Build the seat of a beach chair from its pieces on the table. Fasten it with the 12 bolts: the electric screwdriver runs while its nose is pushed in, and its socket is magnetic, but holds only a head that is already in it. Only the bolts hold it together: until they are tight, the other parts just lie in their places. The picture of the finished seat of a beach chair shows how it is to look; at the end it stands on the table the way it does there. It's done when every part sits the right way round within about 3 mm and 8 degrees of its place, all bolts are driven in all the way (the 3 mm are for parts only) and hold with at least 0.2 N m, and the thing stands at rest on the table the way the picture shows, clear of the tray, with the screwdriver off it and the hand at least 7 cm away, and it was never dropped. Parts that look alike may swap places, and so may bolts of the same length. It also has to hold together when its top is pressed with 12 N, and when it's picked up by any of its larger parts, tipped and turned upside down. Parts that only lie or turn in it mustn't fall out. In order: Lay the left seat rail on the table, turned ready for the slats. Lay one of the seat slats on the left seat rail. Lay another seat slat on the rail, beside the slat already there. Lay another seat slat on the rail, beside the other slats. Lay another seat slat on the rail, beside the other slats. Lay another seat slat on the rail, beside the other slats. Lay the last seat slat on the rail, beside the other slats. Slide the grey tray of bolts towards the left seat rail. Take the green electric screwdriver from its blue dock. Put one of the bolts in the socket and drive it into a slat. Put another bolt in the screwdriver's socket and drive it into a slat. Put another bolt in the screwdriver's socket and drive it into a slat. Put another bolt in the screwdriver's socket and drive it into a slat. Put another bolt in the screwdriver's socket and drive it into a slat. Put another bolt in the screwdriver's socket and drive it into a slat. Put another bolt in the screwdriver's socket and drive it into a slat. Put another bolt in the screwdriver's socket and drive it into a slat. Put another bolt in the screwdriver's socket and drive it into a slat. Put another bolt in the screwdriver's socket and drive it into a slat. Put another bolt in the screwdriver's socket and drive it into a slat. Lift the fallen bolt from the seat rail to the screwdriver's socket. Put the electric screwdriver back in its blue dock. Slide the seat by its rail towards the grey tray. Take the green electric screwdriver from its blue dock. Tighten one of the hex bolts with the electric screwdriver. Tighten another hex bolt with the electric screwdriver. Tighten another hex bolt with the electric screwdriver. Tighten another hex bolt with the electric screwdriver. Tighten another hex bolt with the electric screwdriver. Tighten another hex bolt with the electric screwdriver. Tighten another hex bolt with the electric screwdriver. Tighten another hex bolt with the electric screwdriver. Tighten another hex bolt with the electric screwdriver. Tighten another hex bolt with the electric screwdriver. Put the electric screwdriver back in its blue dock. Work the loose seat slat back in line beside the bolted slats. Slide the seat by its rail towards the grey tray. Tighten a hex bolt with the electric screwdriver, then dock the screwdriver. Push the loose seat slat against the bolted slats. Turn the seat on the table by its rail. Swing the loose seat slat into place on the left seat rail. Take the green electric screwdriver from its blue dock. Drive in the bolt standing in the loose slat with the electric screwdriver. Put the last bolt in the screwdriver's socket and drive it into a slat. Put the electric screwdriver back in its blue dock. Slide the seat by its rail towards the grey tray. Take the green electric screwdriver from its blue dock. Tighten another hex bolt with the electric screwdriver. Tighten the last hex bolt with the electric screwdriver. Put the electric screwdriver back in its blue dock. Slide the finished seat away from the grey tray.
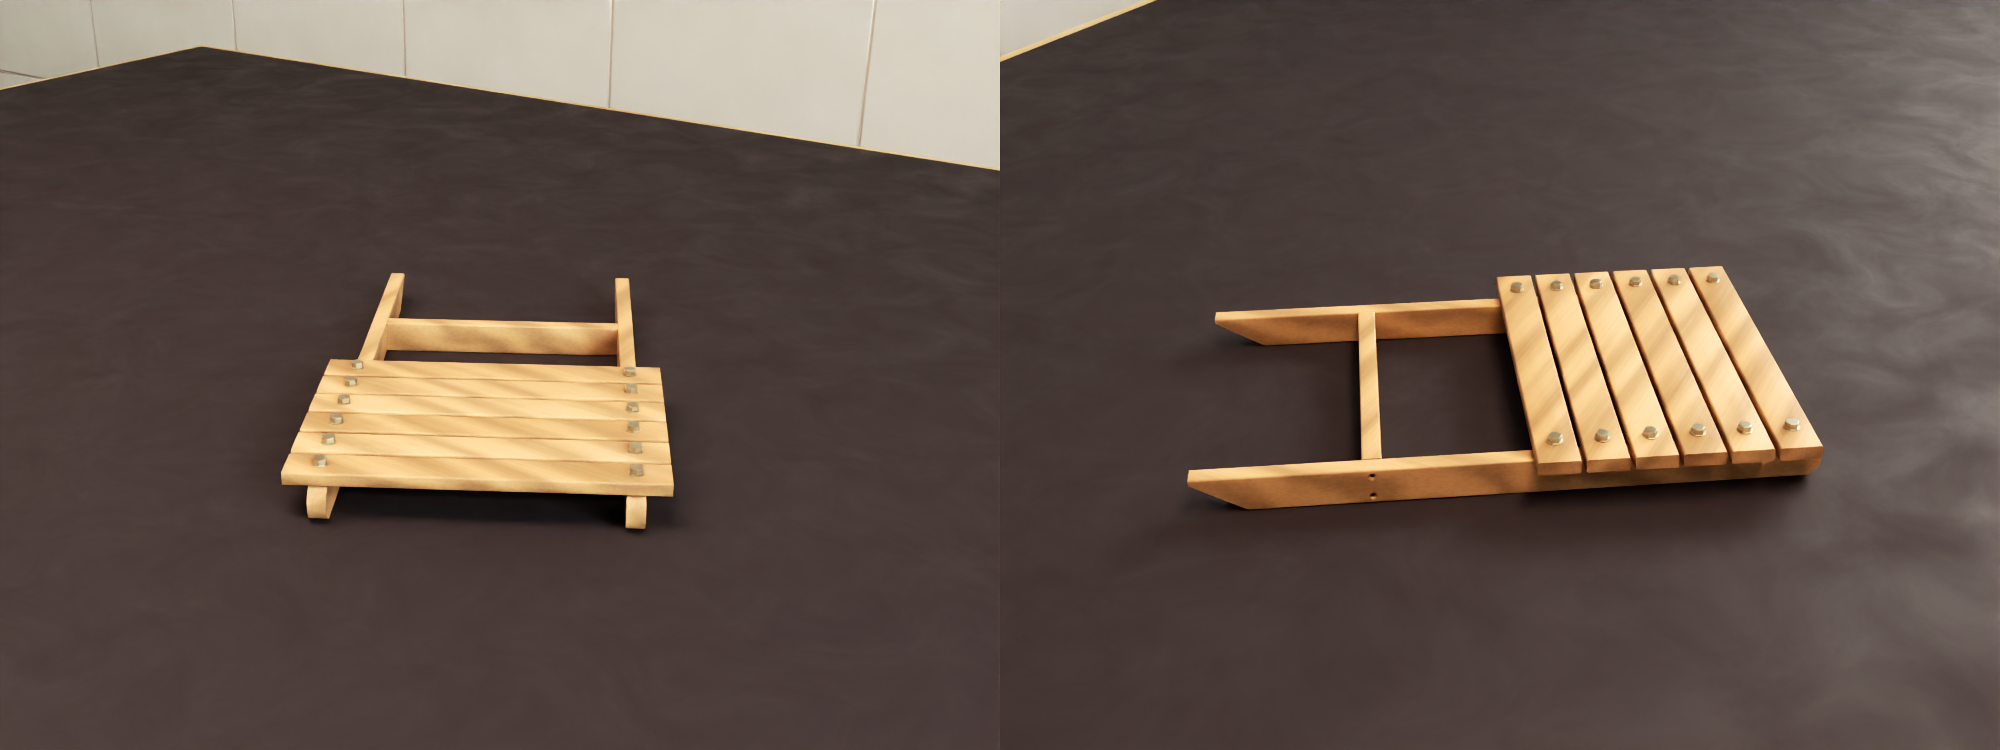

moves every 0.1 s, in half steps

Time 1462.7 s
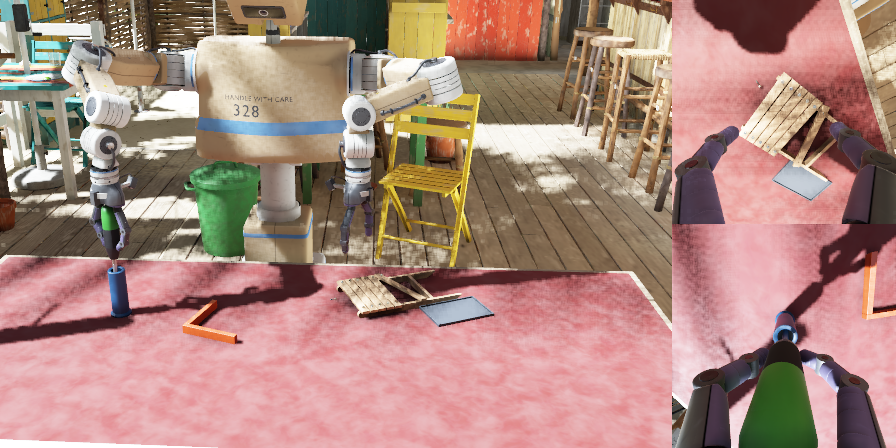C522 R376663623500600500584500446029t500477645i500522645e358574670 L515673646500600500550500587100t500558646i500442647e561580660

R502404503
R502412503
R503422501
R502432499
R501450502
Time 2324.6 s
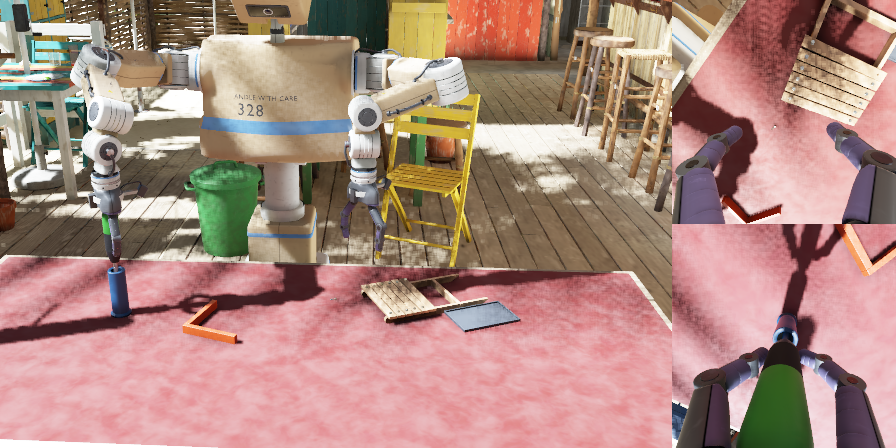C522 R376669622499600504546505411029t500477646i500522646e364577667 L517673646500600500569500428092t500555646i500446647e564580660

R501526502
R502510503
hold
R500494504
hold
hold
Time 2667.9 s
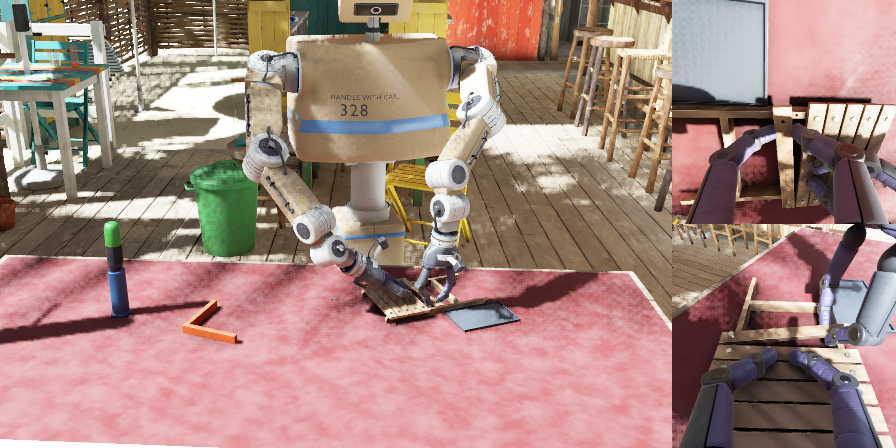C522 R543702636577557530537500407012t500484645i500512645e461624651 L560703627490599501411492455012t500514645i500486645e588603668

hold
hold
hold
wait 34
L505498501
L505498504500498500500
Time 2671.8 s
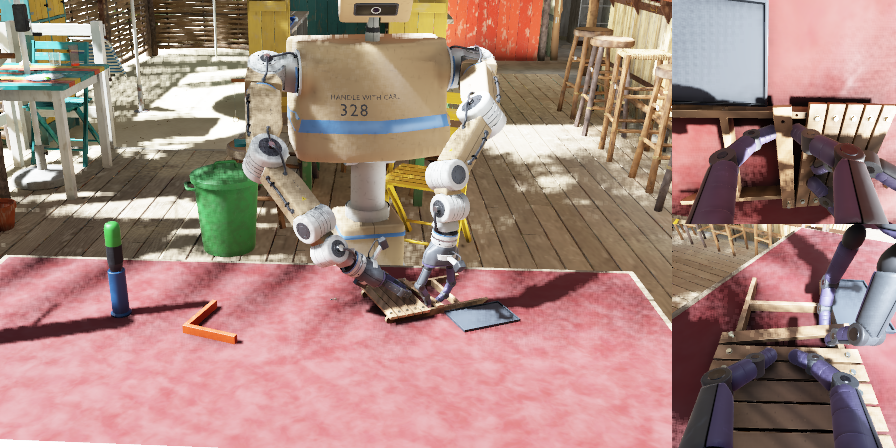C522 R543702636577557530537500407012t500484645i500512645e461624651 L560703627490600501411492455012t500514645i500486645e588603668

hold
L504498502500498500500
L505500501500498500500
L506500503
L505500501500498500500
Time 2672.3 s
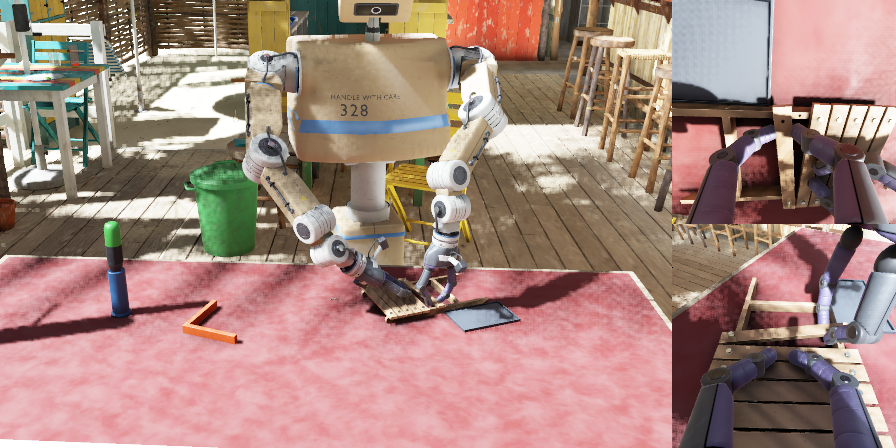C522 R543702636577557530537500407012t500484645i500512645e461624651 L560704628490599502412492454012t500514645i500486645e589603668

hold
L504498502500498500500
hold
L503498501
hold
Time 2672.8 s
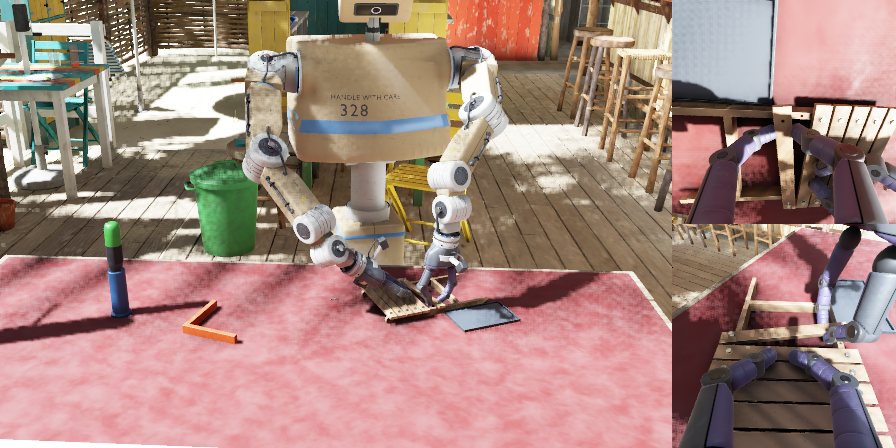C522 R543702636577557530537500407012t500484645i500512645e461624651 L561704628490599502412492453012t500514645i500486645e589603668

hold
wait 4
R498512504 Lt500484493i500523489
R498510504 L505496501t500497499i500504499
R498508504 Lt500502500i500499500
R498506504 Li500499500
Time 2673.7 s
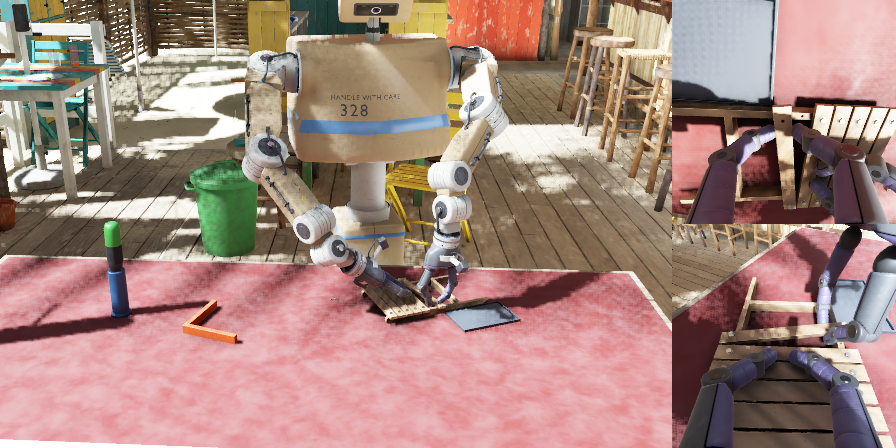C522 R543702636576557530537500407012t500484645i500513645e460624651 L561704628490599502412492453015t500516645i500485646e589603668

R498502504
R498500504 L499494503
R498496504 L499490503
R498492504 L500484504
R500486504 L500478504
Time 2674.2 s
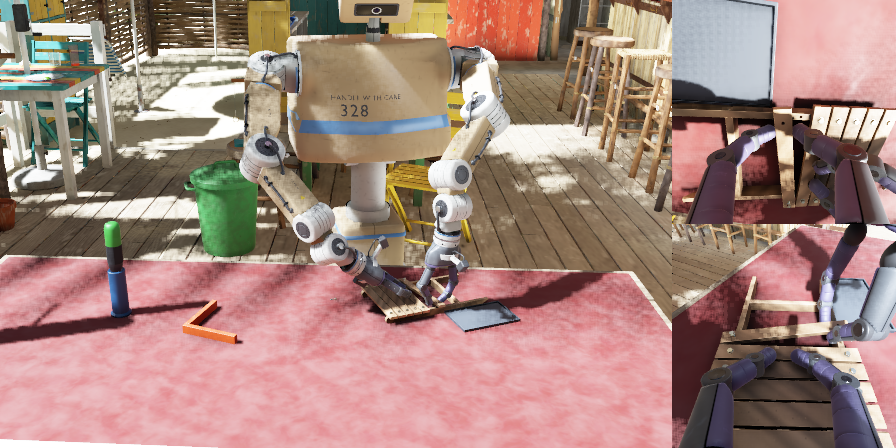C522 R543701637576558530536500407016t500483646i500516646e459623651 L561703627490599502412492453017t500517645i500484646e590602668

R502476503t500498500i500502500 L500472504
R501476502t500499500 L499472503i500501499
Ri500501500 L500482504
R499494503
Lt500499499
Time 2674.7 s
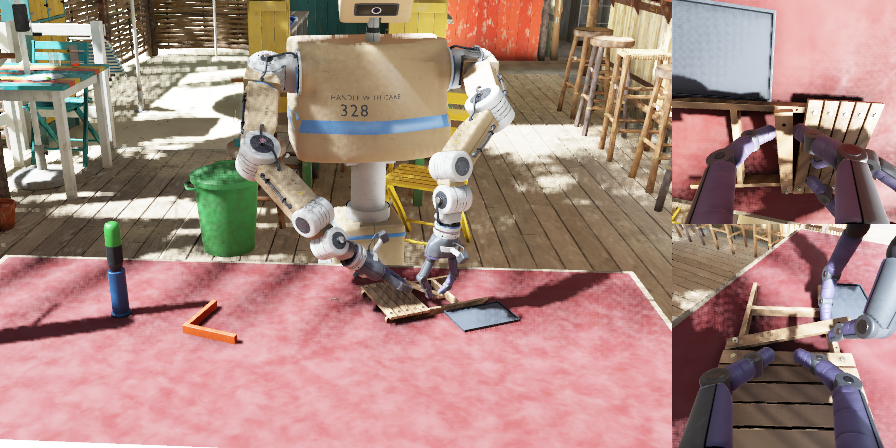C522 R543698637576558529536500407020t500481646i500517646e457622650 L561698627490599502412492453016t500517645i500484645e592598667

hold
hold
Lt500499500
hold
hold
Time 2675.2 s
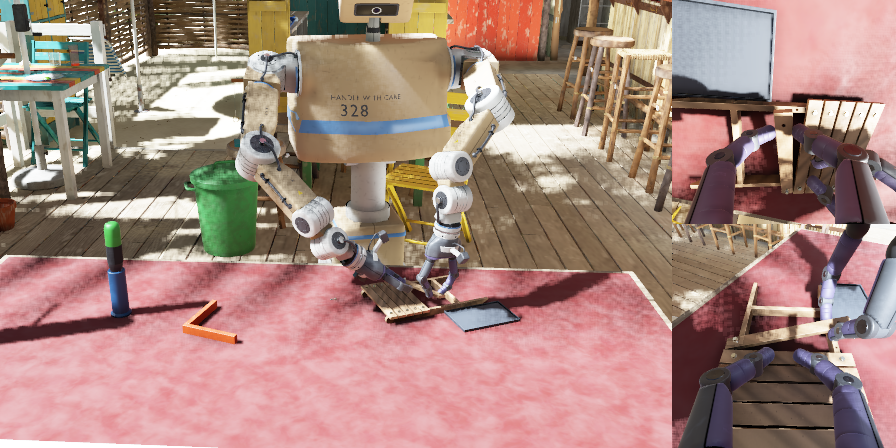C522 R543698636576558529536500407020t500481646i500518646e456622650 L561698627490599502412492453016t500516645i500484645e592598667

hold
hold
hold
R492494502t500501500i500498500 L503490505500498500500
R475490501498500501500t500508497i500488496 L509478511501496502500t500497499i500506498e522494499
R452484500497500506500t500514494i500479491 L513470515501486502500t500493498i500511496
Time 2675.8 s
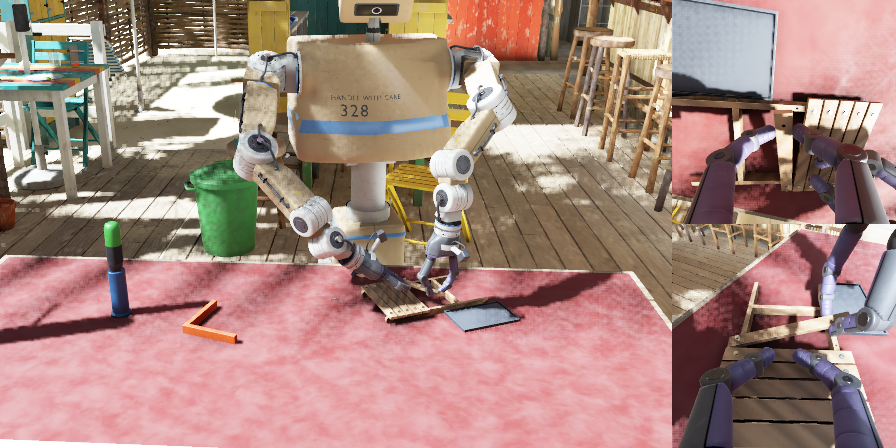C522 R541697636576558529536500407015t500483645i500515646e454621649 L561696628490599502413492451015t500516645i500484645e594597667

R431482505495500515500t500521490i500470484e440466488 L513474515502468503500t500490496i500515494
R423484510493498520500t500515494i500480490 L509476516503448505500t500488495i500518492
R421490520491498521500t500516493i500479488 L508476521507430508500i500517493
R432494526493498520500t500512495i500484492 L505478525509418508500t500485494i500522490
R441498525494498517500t500516492i500478487 L503480526510412510500t500484493i500522490
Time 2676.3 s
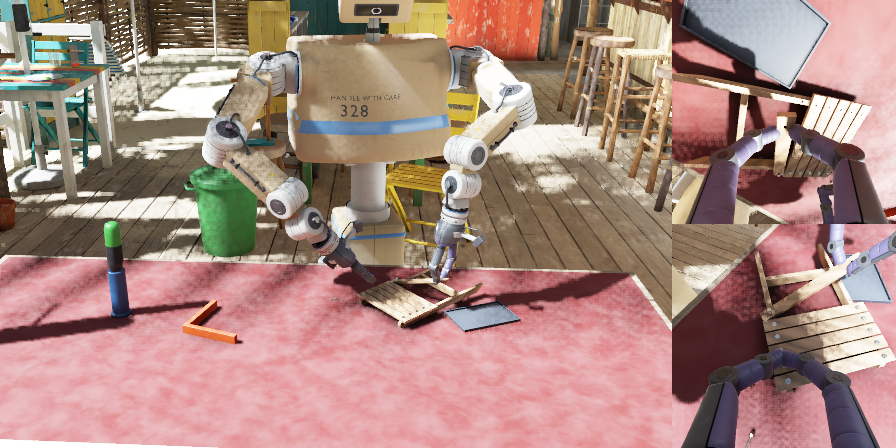C522 R521695639565572525537499407000t500494642i500501641e437613648 L563691632484599499448491415002t500510643i500492643e608596668

R456504521497498511500t500516491i500478487 L502484527511410512500t500488495i500519491
R470510513t500517491 L501488525514410513500t500507504i500490505
R482510508 L499492526517410513500i500493505
Rt500518491i500478486 L496492525517412513500t500502502i500498502
Rt500518490i500477485 L494494526518410515500t500495499i500507498
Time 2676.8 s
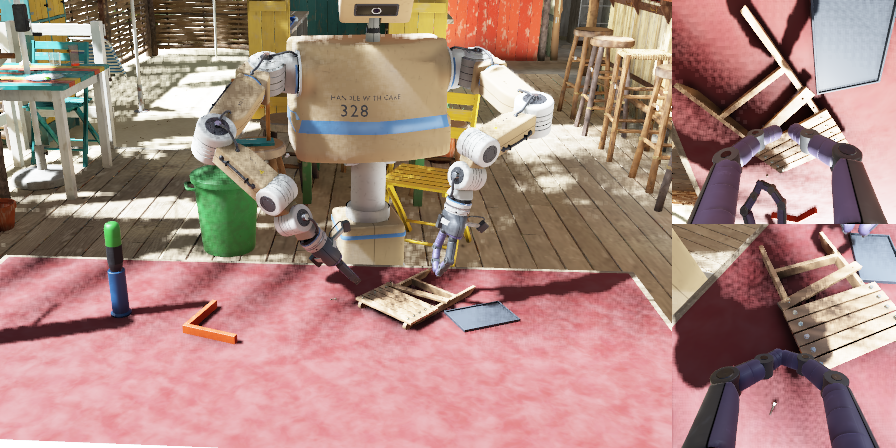C522 R514697642562575525537500407000t500494643i500501641e432612650 L562688638476597495526501403006t500513645i500490645e620603673

L493496525521410516500t500493498i500509497
Ri500476485 L494496522521414516500
L492496523523412516500t500503502i500494503
Rt500518490 L494498522524412518500t500503502i500494503
L492498523524414518500e522526522
